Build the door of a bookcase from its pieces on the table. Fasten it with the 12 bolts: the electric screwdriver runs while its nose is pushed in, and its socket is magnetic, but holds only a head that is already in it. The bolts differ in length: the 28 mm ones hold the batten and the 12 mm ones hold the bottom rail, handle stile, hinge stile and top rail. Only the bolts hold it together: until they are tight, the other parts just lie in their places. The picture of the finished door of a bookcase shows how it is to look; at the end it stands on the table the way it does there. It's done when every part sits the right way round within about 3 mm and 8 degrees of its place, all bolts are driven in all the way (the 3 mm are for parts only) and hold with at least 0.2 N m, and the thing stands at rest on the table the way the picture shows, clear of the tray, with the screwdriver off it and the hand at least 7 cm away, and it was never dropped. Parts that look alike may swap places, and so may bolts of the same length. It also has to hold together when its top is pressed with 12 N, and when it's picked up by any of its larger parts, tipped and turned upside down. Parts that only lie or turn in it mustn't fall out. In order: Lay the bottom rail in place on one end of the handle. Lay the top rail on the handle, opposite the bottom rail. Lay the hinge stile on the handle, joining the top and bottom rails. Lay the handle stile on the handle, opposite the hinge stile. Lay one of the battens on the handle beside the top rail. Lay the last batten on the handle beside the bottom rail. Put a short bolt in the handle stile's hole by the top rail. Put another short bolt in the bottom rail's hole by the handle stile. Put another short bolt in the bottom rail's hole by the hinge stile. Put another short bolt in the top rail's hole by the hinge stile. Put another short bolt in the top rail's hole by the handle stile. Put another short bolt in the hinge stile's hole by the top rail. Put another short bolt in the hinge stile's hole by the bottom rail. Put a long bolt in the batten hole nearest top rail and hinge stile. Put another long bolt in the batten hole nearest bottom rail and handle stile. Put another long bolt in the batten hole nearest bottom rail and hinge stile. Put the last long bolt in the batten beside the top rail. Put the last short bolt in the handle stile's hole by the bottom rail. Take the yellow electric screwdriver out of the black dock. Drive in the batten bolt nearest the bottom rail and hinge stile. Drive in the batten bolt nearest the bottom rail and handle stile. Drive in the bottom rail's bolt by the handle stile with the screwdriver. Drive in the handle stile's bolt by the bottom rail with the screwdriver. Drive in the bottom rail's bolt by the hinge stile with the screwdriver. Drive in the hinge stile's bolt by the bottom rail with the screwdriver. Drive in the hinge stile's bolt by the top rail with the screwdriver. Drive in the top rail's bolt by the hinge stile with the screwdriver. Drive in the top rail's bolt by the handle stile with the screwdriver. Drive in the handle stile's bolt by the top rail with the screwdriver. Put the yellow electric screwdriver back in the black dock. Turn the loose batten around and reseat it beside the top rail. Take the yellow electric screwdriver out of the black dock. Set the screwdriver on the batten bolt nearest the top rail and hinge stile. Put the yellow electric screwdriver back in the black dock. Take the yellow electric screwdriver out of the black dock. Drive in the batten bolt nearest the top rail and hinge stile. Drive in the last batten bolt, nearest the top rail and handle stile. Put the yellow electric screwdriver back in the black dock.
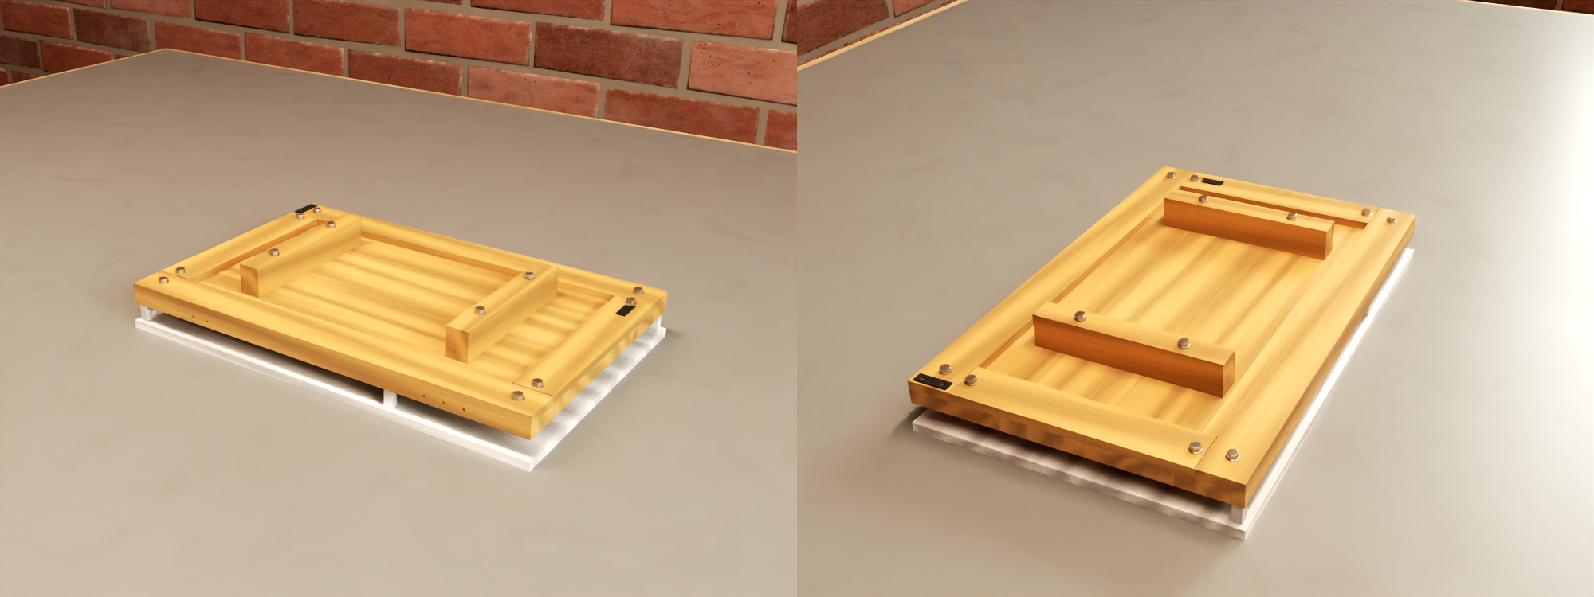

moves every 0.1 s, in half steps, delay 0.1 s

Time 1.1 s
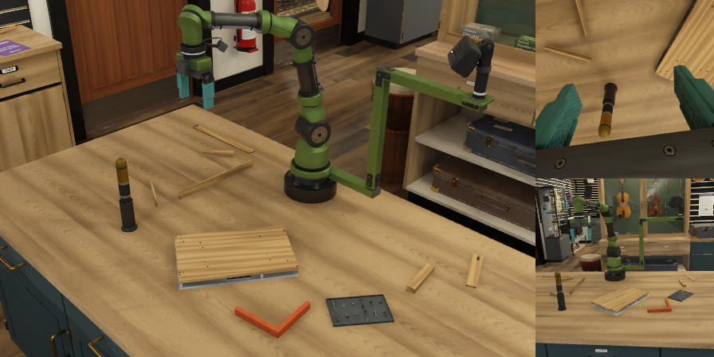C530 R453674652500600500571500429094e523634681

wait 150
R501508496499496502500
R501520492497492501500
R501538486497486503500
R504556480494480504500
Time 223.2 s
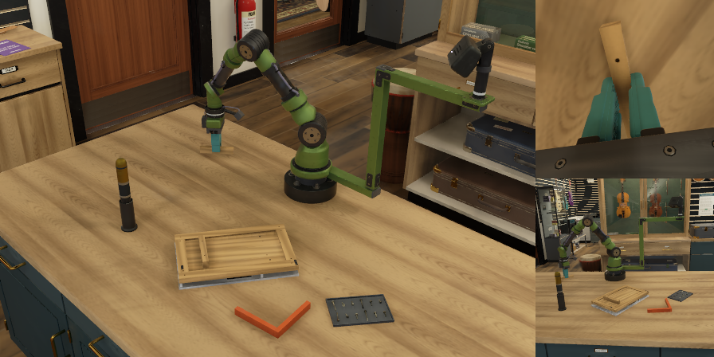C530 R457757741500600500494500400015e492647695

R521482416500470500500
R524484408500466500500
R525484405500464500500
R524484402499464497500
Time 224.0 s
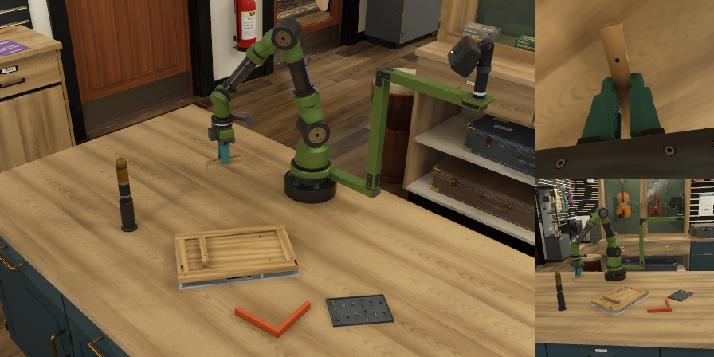C530 R467750703500600500540500409015e516636684

R523484399498464499500
R522484401498464499500
R522486401498466499500
R522486401498466499500
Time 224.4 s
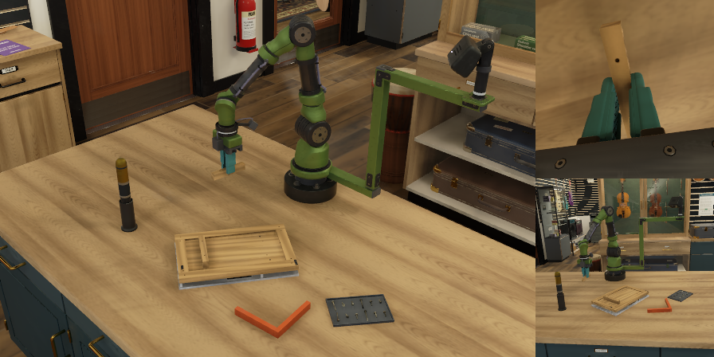C530 R471746682500600500564500423015e526634684

R522484401500464500500
R523484399500464500500
R525484400498464499500
R524484402498466499500
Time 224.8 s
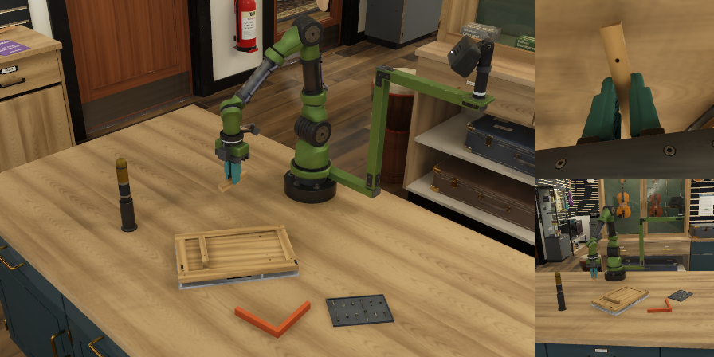C530 R476743660500600501582501442015e529633683

R522484403498466499500
R522486403498464499500
R523484404498464499500
R524484402500464500500
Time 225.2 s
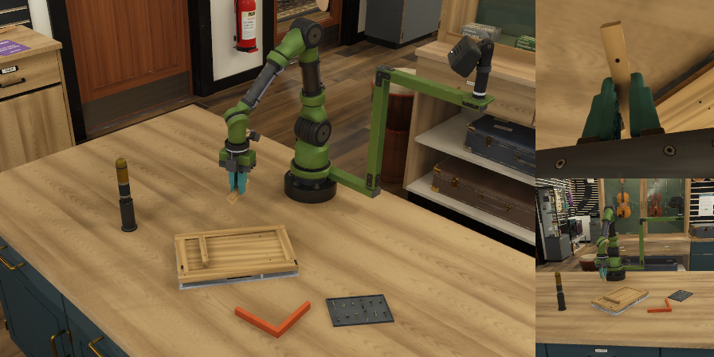C530 R481739639500600500594500466015e528634679

R524484402500464500500
R524486402498464499500
R523486404498466499500
R523486406500466500500
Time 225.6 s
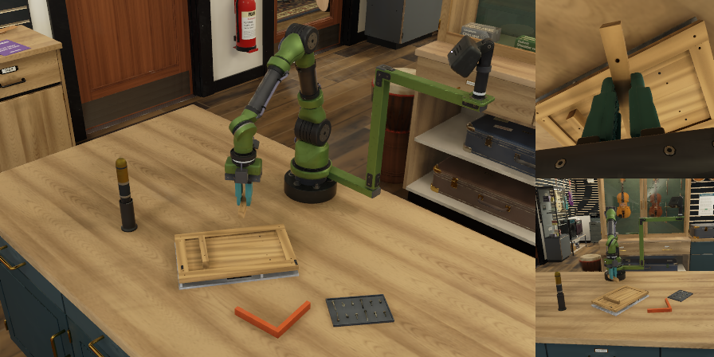C530 R487736618500600500600500492015e524636670

R520486413500470500500
R516488427498474499500
R513492447498482499500
R508496475
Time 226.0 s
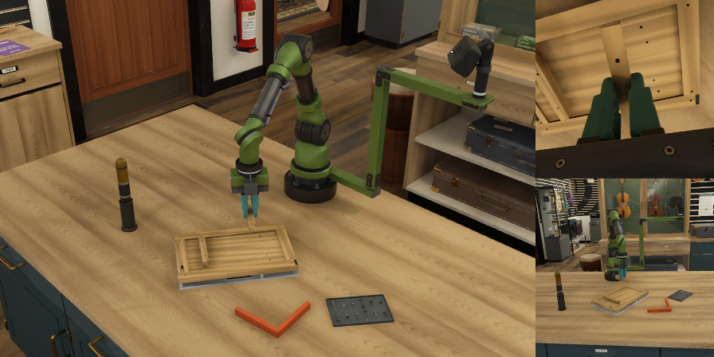C530 R491733600500600501599500515015e521639661

R502498494500498500500
hold
hold
hold
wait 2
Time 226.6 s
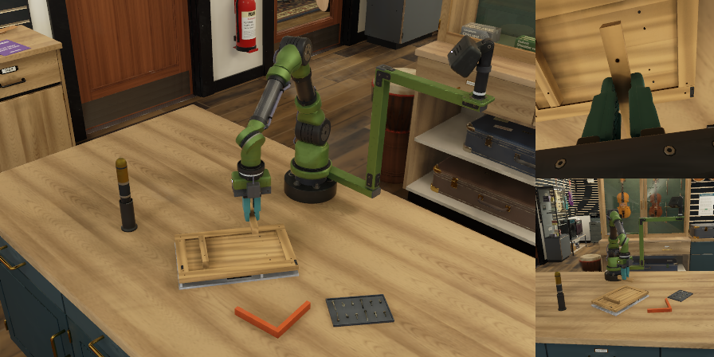C530 R492733596500600500598499518015e520640659

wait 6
R500502500
R504510500
R510522502
R518540503
R525554503499500502500
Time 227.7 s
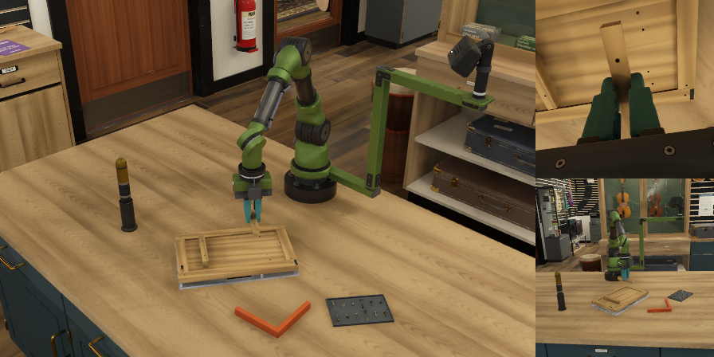C530 R493735596500600501598499518015e520640658

R528564505
R528564505
R522554504
R514540501
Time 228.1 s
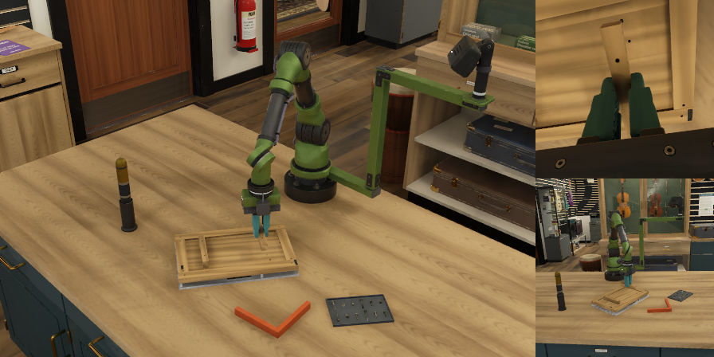C530 R498748597500600500598500518015e519642654

R508524501
R502512501
R500506500
hold
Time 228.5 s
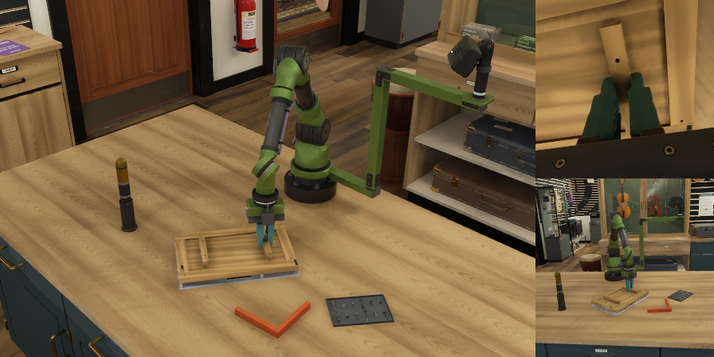C530 R500754598500600500598500518015e519643651

hold
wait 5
R500502500
R500504500
R500504500
